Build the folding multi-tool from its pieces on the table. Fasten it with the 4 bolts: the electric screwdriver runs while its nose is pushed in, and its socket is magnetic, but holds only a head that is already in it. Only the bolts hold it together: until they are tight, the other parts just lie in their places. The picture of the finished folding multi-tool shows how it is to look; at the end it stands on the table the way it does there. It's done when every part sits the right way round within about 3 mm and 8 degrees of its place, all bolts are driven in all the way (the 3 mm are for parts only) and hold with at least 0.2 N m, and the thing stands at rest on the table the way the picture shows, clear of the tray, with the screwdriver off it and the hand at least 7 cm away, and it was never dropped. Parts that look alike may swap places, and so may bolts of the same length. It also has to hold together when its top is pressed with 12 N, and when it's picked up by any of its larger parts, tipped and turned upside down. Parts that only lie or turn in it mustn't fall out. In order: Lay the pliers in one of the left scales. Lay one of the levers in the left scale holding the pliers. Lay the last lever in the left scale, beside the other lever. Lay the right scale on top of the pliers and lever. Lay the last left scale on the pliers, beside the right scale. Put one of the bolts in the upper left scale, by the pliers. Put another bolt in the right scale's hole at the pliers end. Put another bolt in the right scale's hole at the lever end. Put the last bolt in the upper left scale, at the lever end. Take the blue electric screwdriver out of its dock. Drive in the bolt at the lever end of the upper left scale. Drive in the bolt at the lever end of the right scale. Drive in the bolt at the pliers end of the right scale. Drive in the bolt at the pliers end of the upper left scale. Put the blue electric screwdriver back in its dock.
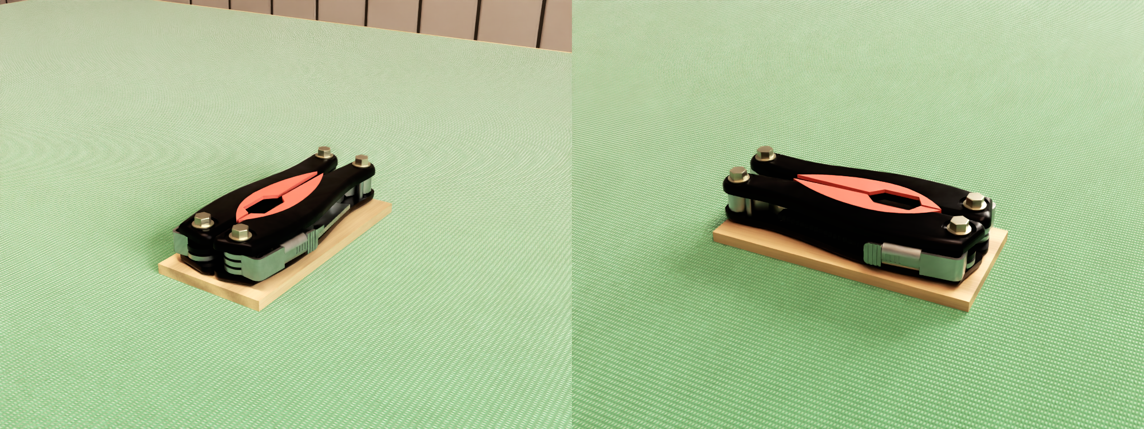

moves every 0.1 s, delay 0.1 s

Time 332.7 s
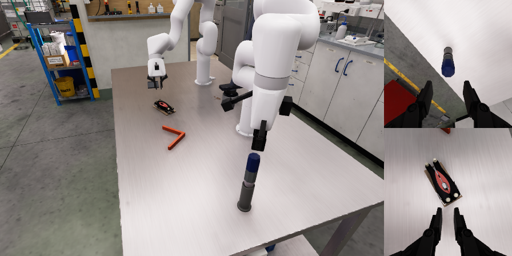C534 R452638556511583446402500481021e517523629 L547593365500600500529500596054e574523469

hold
R500500500
hold
R500500500500500500494
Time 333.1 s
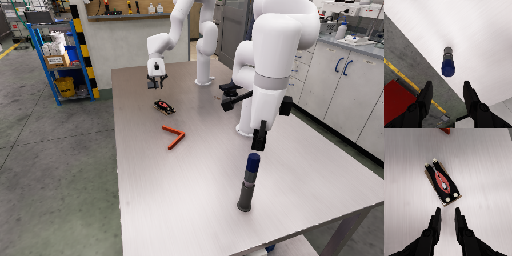C534 R452637556511583446402500481024e517523629 L547593365500600500529500596054e574523469

hold
hold
hold
hold
